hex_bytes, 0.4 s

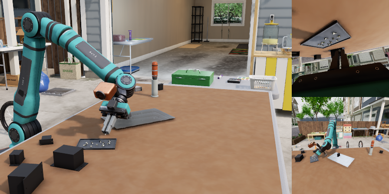R -152 413 1113, -29 61 -74, 93 1 -36, 6. Camera 475, 0 25 97, 100 0 0

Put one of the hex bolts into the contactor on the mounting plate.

85B72671B55F9025CFFFF
